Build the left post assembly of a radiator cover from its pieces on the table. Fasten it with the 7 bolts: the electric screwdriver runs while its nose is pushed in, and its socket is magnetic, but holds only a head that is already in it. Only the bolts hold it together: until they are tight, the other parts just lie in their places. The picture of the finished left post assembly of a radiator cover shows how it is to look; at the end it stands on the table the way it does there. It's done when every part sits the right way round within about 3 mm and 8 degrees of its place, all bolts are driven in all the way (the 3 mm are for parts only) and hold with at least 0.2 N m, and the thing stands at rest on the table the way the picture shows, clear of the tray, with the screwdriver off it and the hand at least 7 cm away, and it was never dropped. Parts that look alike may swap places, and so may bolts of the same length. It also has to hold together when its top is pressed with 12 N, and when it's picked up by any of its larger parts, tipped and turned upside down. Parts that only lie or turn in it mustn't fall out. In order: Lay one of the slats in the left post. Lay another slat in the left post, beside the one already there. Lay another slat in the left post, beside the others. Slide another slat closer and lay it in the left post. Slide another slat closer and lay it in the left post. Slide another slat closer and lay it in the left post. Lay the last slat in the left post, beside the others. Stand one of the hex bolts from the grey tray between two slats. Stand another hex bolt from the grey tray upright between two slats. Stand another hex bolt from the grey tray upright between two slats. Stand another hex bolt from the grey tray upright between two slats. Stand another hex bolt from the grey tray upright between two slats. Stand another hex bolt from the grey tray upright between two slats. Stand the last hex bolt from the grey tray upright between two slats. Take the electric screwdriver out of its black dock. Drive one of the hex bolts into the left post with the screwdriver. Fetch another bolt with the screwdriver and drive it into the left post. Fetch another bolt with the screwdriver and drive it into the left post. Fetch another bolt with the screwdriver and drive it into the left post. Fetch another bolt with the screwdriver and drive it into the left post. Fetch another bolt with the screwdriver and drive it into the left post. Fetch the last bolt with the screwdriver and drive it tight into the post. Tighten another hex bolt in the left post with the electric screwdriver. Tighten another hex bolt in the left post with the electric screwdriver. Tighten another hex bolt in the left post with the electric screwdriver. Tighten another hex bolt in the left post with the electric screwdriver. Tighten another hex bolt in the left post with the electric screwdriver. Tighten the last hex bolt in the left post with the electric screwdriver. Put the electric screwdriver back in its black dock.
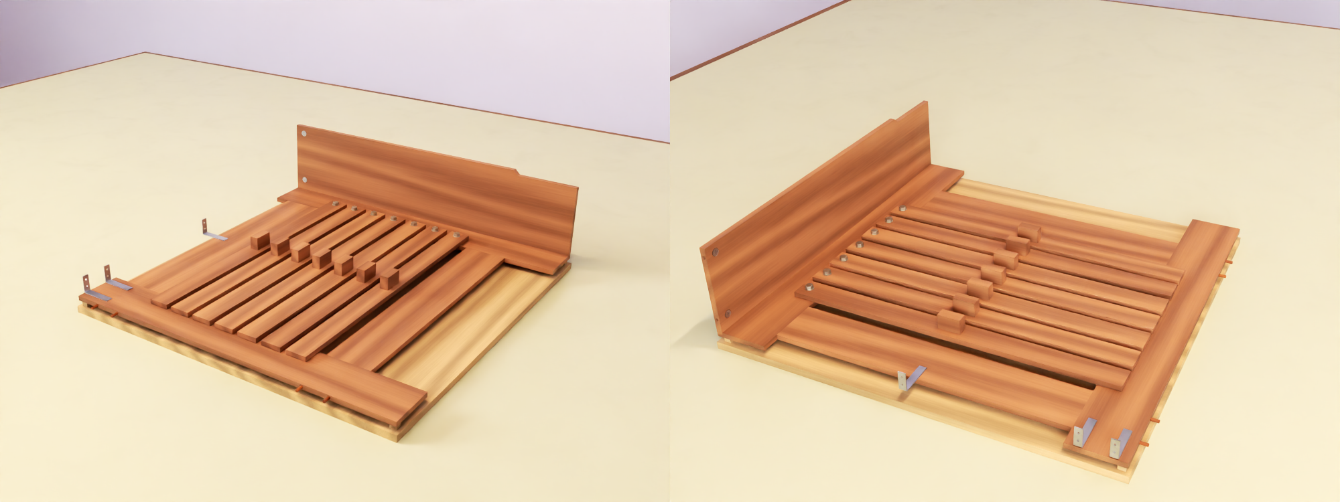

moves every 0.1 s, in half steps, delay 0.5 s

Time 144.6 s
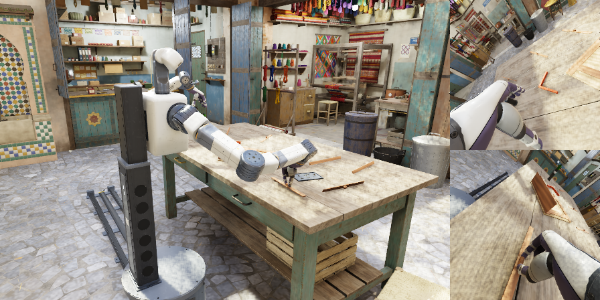C516 R575641600500600500459500591005t515533624i515560625m506544563r490542557l478541551e523596533 L456574774500600500431500427096t515512623i521394624m504394625r487393622l472396602e365562748

hold
hold
hold
hold
hold
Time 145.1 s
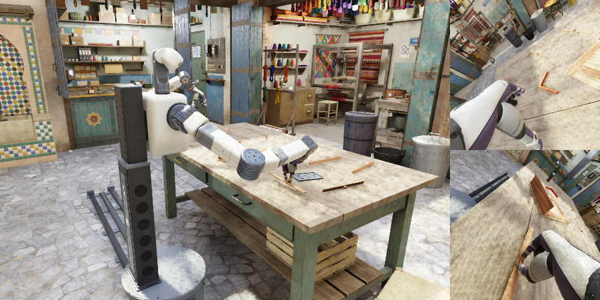C516 R575637600500600500459500591005t515533624i515560625m506545563r490543556l478542551e524595532 L456574774500600500431500427096t515512623i521394624m504394625r487393622l472396602e365562748

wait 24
Rt502512496
R500496500t502512497
R500480500t502511497i502490497
R500460502t501510497
R500438502t501509497
R500424500t501509498i501491498
R502424500e512468499
R500436500r500500501l501500501
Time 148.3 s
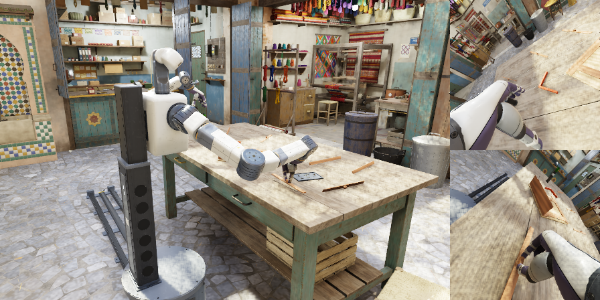C516 R575637600500600501459500591005t516533624i515560625m506545563r490543556l478542551e524595532 L456574774500600500431500427096t515512623i521394624m504394625r487393622l472396602e365562748

R500454498i501491497m500500501
R500470500t501508498r500499501
R500484500l500499500
hold
hold
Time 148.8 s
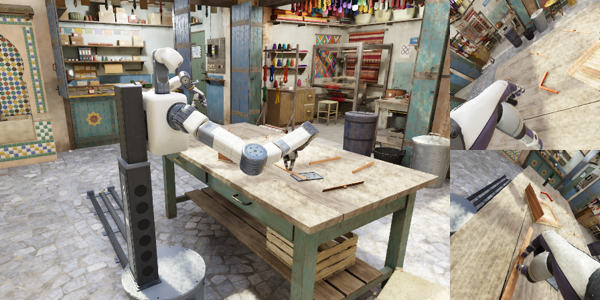C516 R576620600501600501459500591005t516533625i516561626m506545563r490543556l478542551e526589531 L456574774500600500431500427096t515512623i521394624m504394625r487393622l472396602e365562748

Rt500508498
Ri501492498
hold
Rl501500501
Rm500500501 B500504507
B500512523
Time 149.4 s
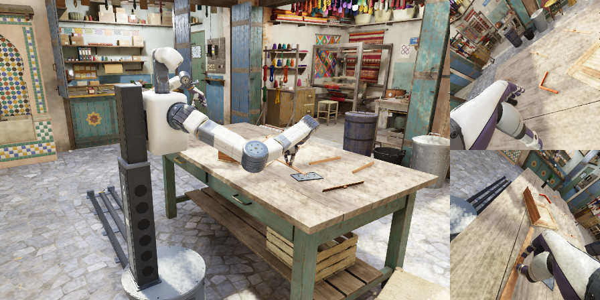C516 R575614600500600501459500591005t516532625i516561626m507545564r490542557l478541551e527587531 L456574774500600500431500427096t515512623i521394624m504394625r487393622l472396602e364561747

B500520539
B501524547
B502520540
B501512524
hold
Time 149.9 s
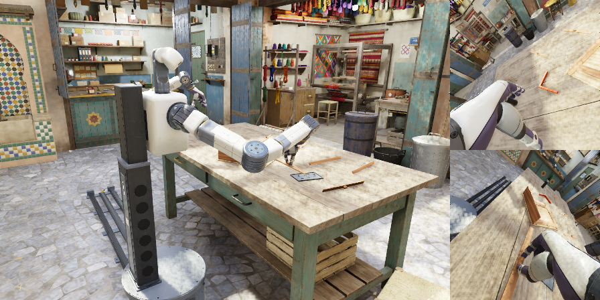C516 R575615601500600501459499591006t515532625i515561626m507545564r490542557l479541552e527587533 L455574775500600500432500427096t515512623i521394624m504394625r487393622l472396602e363561748

hold
hold
hold
hold
hold
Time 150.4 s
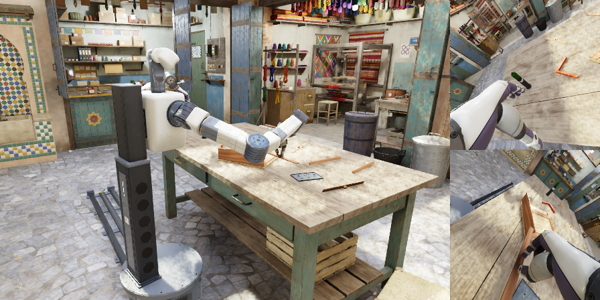C516 R570614633501600500447500585006t515532625i515561626m507545564r490542557l479541552e532587557 L427575789500600500442500418096t515512623i521394624m504394625r487393622l472396602e340561748

hold
hold
hold
hold
hold
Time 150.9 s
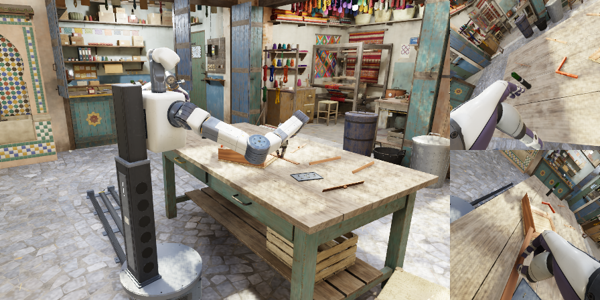C516 R570614631500600501447500585006t515532625i515561626m507545564r490542557l479541552e532587556 L428574787500600500442500418096t515512623i521394624m504394625r487393622l472396602e341561748

hold
hold
hold
hold
R500500510500504500500
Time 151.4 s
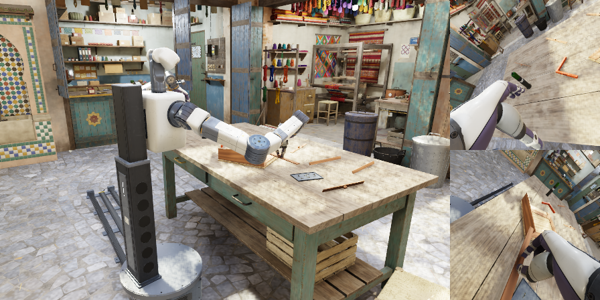C516 R570614631500600501447500585006t515532625i515561626m507545564r490542557l479541552e532587557 L428574787500600500442500418096t515512623i521394624m504394625r487393622l472396602e341561748

R497500530500510500500
R493500556500520500500
R490500580500530502500
R488502594500536502500
R485502603500538502500
R487500605500538500500
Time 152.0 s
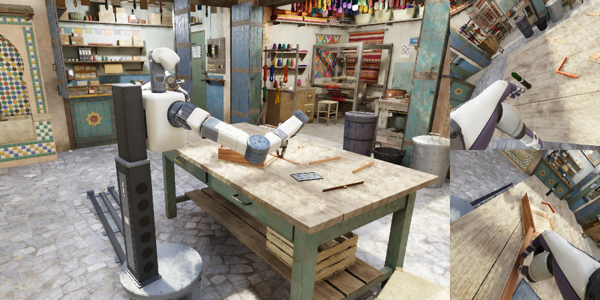C516 R570615632500600501448500585006t515532625i515561626m507545564r490542557l479541552e532587557 L428574787500600500442500418096t515512623i521394624m504394625r487393622l472396602e341561748

R489500606502538500500
R491502602502538500500
R489502602500538500500
R489502604500538500500
R489502604502538500500
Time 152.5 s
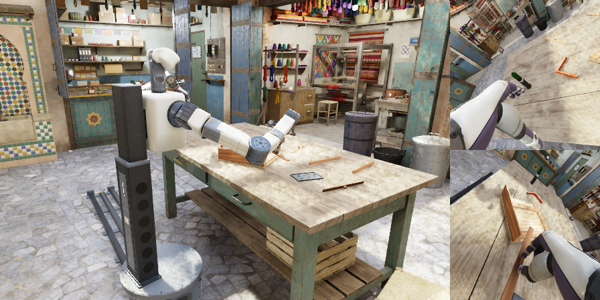C516 R568615652499600500471500596006t515532625i515561626m507545564r490542557l479541552e534591566 L428574787500600500442500418096t515512623i521394624m504394625r487393622l472396602e341561748

R489504604502538500500
R489502604500540500500
R489502602500540500500
R489504602500538500500
R490514592500534500500
